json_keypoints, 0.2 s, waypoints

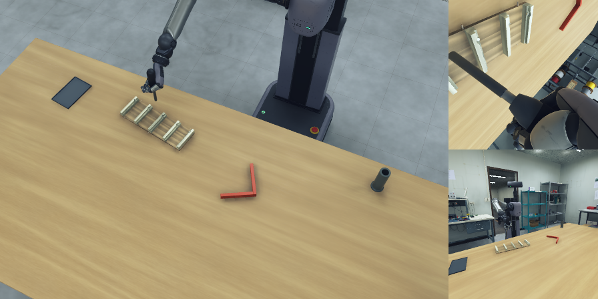R 649 -446 170, 66 -60 -45, 54 80 -27, 0, tips 12 39 100, 19 37 103, 4 29 97, -9 33 66. Base. Camera 1544 316 1552, -48 -23 -85, -42 91 -1
{"arm": {"points": [569.4, -374.0, 224.2, 643.7, -453.9, 173.2, 654.4, -437.9, 167.7], "thumb": [11.8, 39.0, 100.2], "index": [18.9, 37.5, 103.3], "middle": [3.8, 29.0, 97.3], "ring": [-8.7, 33.0, 65.9]}, "base": [0.0, 0.0, 0.000]}

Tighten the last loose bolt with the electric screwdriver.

{"arm": {"points": [535.8, -384.2, 214.9, 621.7, -451.2, 163.6, 631.3, -433.9, 161.1], "thumb": [14.5, 55.5, 93.4], "index": [11.9, 17.5, 90.3], "middle": [3.1, 26.6, 96.0], "ring": [-8.4, 33.4, 55.3]}, "base": [0.0, 0.1, 0.000]}
